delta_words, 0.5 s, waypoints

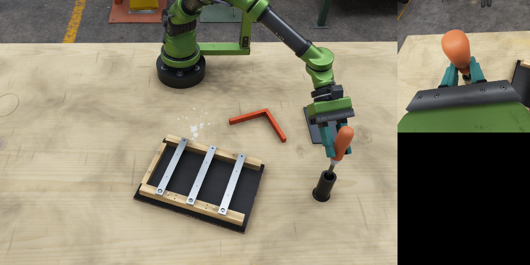R 334 788 604, 19 58 -80, -97 0 -23, 30. Camera 983, 0 77 64, 100 0 0

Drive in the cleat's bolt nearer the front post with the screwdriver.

R left 72 up 16 near 5 cw 8 close 30
